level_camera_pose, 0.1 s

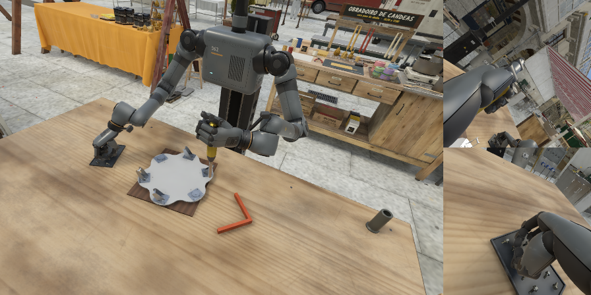R -427 679 693, 6 99 -15, -84 -3 -54, 0, tips 18 40 106, 25 53 108, 6 44 68, -13 41 60. L -29 347 555, -80 -14 58, 57 11 81, 0, tips 69 -94 79, 25 -48 80, 6 -44 76, -13 -41 73. Camera 690, 7 63 77, 99 -11 0
R393670423506599485416497446000t500500500i500500500m500500500r500500500 L493587389420486558557511581000t500500500i500500500m500500500r500500500

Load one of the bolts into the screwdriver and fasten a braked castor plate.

Rt501503499i500497499m500499500r500501500 L493586389420487558557511581000t498499500i500501495m500499495r500499496
